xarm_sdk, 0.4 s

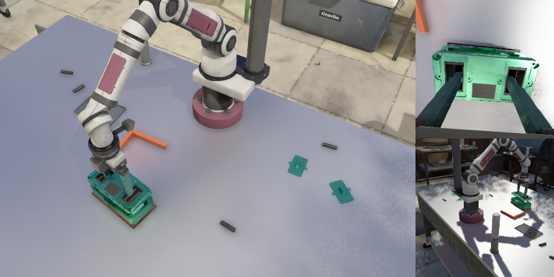R 438 -48 97, 0 1 -100, 14 99 1, 74. Camera 783 442 936, -54 -34 -77, -52 86 -1
arm.set_servo_cartesian([437.6, -47.8, 96.7, 179.6, -0.2, 172.1])
arm.set_gripper_position(788)

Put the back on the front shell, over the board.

arm.set_servo_cartesian([437.1, -51.9, 74.9, 179.6, -0.1, 171.4])
arm.set_gripper_position(682)
